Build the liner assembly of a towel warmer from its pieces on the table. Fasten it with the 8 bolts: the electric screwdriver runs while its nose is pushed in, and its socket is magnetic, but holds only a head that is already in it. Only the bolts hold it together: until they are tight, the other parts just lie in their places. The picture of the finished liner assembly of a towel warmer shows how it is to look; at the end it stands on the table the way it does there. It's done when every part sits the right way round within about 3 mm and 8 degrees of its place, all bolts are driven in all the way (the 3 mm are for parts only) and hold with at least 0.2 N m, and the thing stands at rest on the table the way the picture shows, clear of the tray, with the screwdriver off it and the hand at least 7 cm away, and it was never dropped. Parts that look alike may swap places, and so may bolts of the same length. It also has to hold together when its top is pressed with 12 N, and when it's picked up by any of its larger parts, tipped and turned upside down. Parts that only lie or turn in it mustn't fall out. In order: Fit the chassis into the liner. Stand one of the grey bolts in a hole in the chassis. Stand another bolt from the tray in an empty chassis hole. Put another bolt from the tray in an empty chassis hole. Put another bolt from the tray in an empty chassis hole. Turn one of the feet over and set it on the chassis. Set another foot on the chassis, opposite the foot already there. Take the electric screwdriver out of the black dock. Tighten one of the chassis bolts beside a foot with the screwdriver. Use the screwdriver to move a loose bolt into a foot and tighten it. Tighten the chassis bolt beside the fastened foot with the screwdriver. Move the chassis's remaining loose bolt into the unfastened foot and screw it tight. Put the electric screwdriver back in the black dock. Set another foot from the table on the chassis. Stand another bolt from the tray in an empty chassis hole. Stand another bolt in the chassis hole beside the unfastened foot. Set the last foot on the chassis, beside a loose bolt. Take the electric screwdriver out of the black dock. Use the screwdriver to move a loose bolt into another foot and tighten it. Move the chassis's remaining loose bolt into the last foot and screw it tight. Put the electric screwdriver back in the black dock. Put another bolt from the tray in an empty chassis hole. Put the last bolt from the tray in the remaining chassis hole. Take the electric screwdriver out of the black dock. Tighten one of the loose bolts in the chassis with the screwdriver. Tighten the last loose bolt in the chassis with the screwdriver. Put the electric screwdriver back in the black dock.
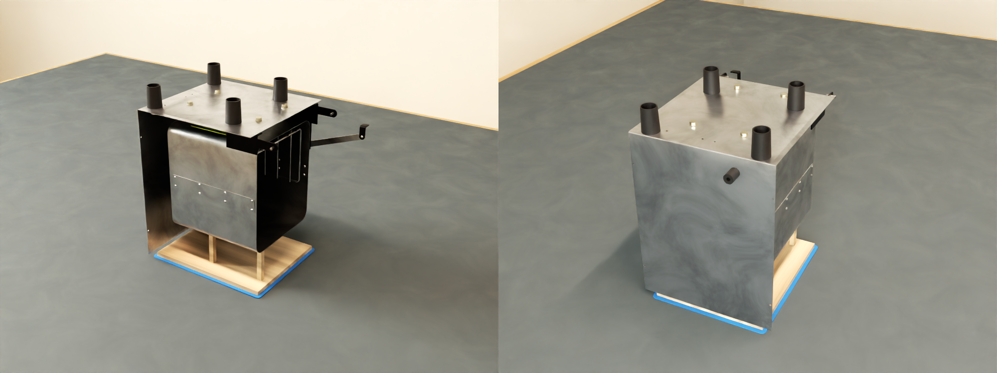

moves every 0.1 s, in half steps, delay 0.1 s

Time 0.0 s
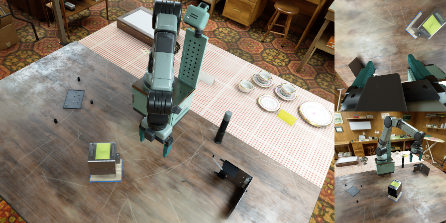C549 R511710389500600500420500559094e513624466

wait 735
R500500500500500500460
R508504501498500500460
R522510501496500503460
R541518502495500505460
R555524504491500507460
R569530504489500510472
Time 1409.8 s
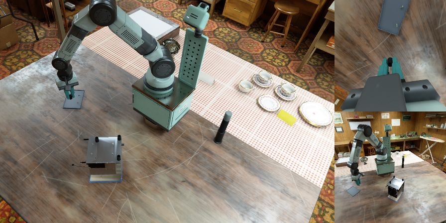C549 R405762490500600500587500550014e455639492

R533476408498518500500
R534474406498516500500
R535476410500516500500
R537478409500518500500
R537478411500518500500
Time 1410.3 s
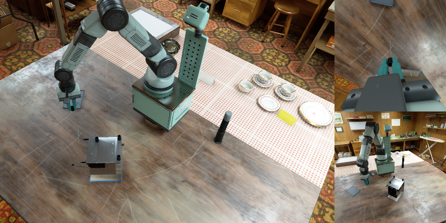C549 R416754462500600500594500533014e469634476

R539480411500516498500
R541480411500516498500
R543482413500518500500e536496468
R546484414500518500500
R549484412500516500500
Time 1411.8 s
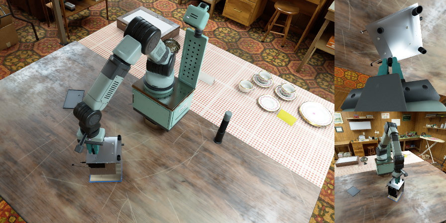C549 R451746403500600500600500492014e494637451

R500512500500500500500
R500504500
hold
hold
hold
hold
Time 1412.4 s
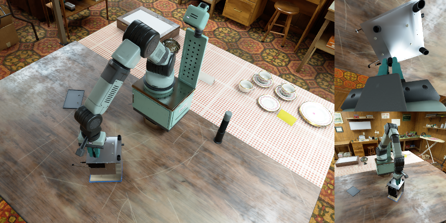C549 R452749402500600500600500492014e493639449

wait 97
R500502500
R500506500
R500512500502500500500
R500516498
R500514498
R500510500
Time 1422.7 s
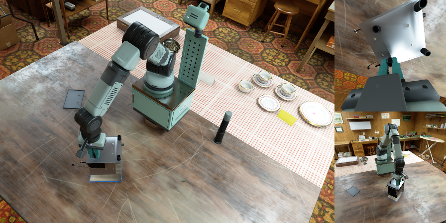C549 R452752402500600501600500492014e493640448

R500506500
hold
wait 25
R500500500500500500514
R500500500500500500512
hold
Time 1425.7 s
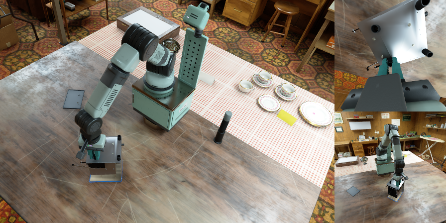C549 R452753402500600501600500492014e492641447

hold
hold
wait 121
R500490500
R500474500
R500460500
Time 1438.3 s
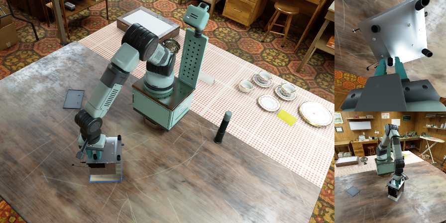C549 R452752402500600501600500492026e493640447

R498452500
R498464502e493484523
Re479490521
R500500500e474496518
Re474498516
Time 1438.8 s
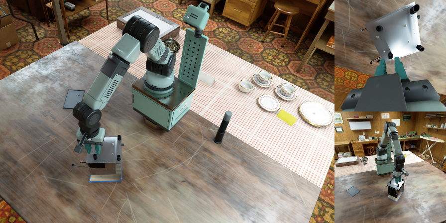C549 R452744402500600501600500492026e492636453

R504492499500498500528e480494517
R513472504500494500500
R526458508500490500500
R545466514500480500500
R562482521500470500500
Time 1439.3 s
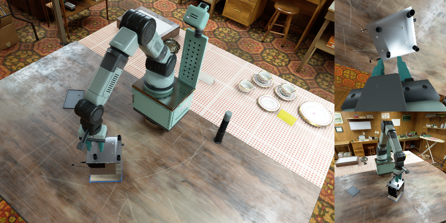C549 R454738403500600500600500496045e490632459

R577488527500462500500
R587486529500456500500
R594484530502452500500
R596484530502452498500
R594486530500454498500
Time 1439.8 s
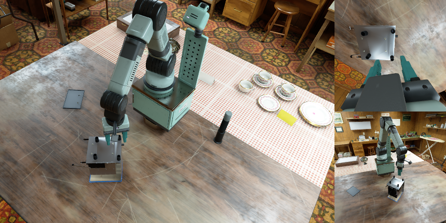C549 R478733411499600501593500537054e502623471

R596486532500454500500
R596488534500452500500
R598488534500450498500
R594488534502450498500
R592490537502450500500
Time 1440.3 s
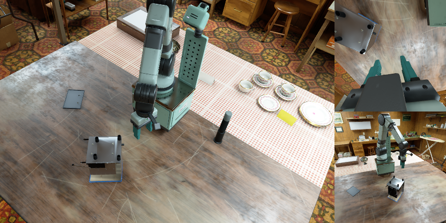C549 R502730420499600500570501571054e509619481

R592494537500446500500
R592496535500444498500
R594498534502442498500
R596498536502440500500
R595498540500438500500
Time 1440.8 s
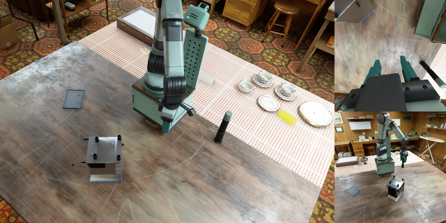C549 R527729430500600500525500597054e516616490

R593500543500438498500
R593502541500438498500
R593504541502436500500
R593504541502438500500
R591506541500440498500
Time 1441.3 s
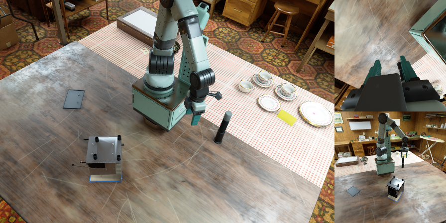C549 R553729442499600500465500594054e520616493

R589510543500440498500e509506468
R592512545502440498500
R590512545502442498500e518514445
R592514547500442500500
R588516545500442500500
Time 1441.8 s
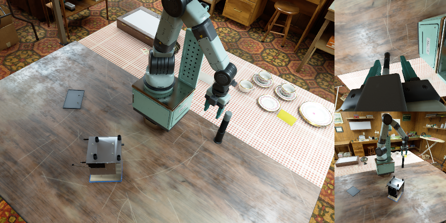C549 R578731454500600500420500560054e525618483

R579518543500446498500
R568516538500454498500
R557516530502464498500
R537524519502476500500
R522530511500486500500
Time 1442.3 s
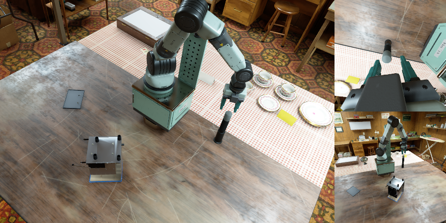C549 R598736465500600500402500517054e536625471

R509524505
R502512500
R500504500
hold
hold
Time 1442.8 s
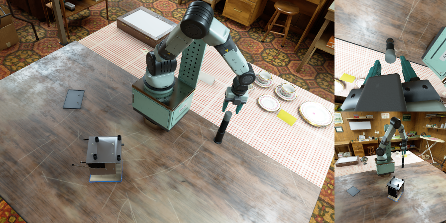C549 R601741467500600500401500511054e541627468

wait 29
R500502500
R500512500
R500528500
R498546500
R498558500
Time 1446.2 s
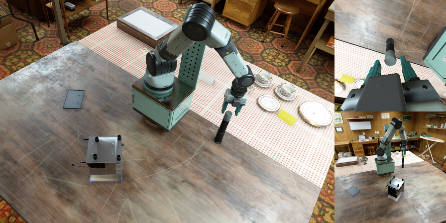C549 R601745467500600500401500511054e542629467

R498566500
R498566500e539532474
R500558500
R500544500
R500528500
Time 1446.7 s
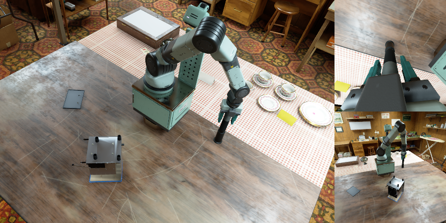C549 R601762467500600500401500511054e552637461

R500514500
R500506500
hold
hold
R502500500500500500460
R502500500500500500460
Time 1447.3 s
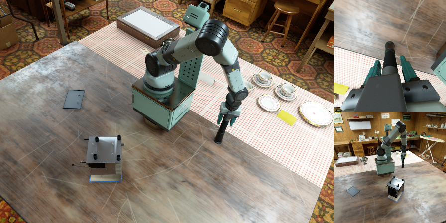C549 R601765467500600500401500511054e555639460

R500500500500500500460
R500500500500500500462
R498500500
hold
hold
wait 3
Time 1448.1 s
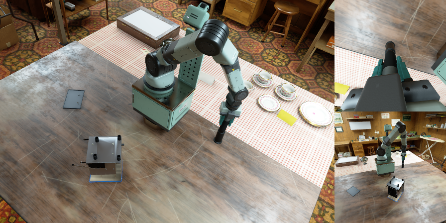C549 R601765467501600500401501511035e555639460

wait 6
R498494500
R498484500
R500466500
R502448500
R502436500
R502430500
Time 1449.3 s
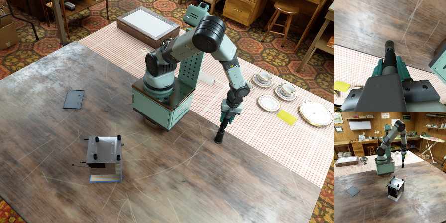C549 R601758467500600500401500511035e551635462

R502432500
R502434500
R500446500
R500458500e475486512
R500470500
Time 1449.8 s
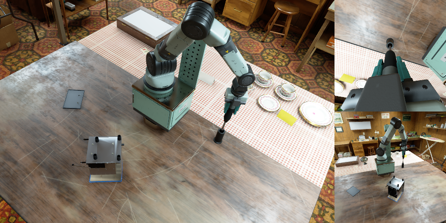C549 R601741467500600500401500511035e541627468

R500482500
R502490500
hold
hold
hold
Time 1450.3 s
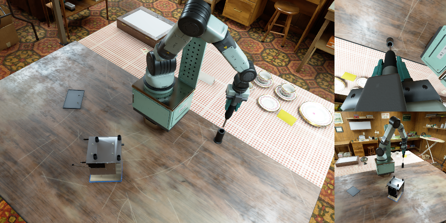C549 R601737467500600500401500511035e538626469

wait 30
R495496493
R487490482
R475484465
R463480453
R455476440
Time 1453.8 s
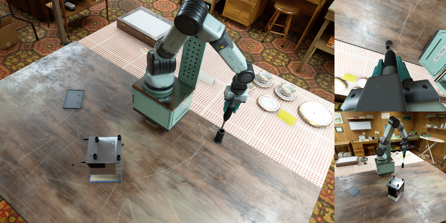C549 R597735461500600500401500511035e535625469

R449472431
R442470426
R435468429
R429470432e454490515
R428472438
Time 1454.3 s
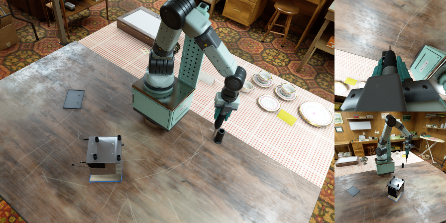C549 R581727442500600500401500511035e523622472

R425472443
R424472449
R418476454500502500500
R415478458
R411478463
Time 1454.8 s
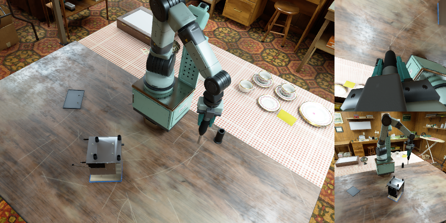C549 R560721427500600500401500512035e513620478

R412478467
R410480469
R407482474
R406482480
R404482482
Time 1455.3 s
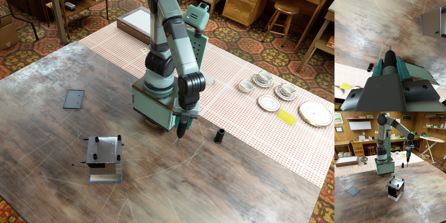C549 R535716419500600500401500512035e509618484

R405482486
R405484490500502502500
R404486494
R400488497e477502508
R403488500
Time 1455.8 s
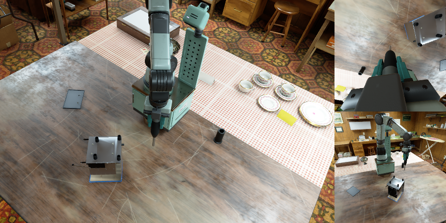C549 R509712415500600500401500513035e505617488

R401490503
R402490507500498500500
R403492513
R413492511
R423492510
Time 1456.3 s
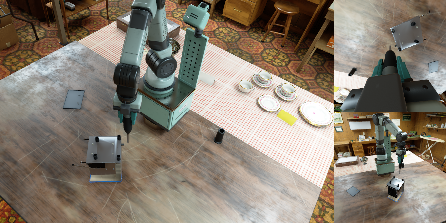C549 R482710417500600500401500512035e498618489

R436492508
R453494507
R466496505
R482496503
R494496501
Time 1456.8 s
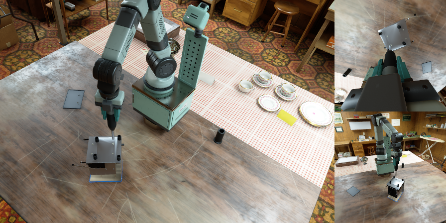C549 R468709418500600500401500512035e493619489

R498498500
hold
R500498500500498500500
hold
hold
hold
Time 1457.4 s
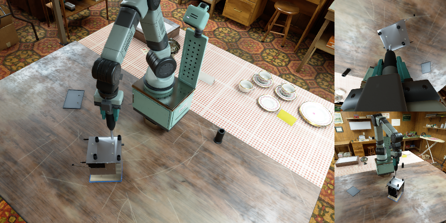C549 R468709418500600500401500511035e493619489

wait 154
R498502502498492498500
R495506505497480496500
R492510511495466495500
R488514514493456493500
R488514514493456491500
R490516512493458493500e474506512
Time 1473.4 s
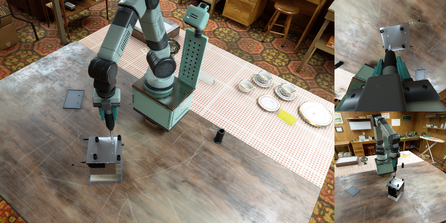C549 R466711420504600497401504487035e491619491

R493526509495470497500
R497530505498484498500
R500522500498494498500
R500512500
R500502500500500500500
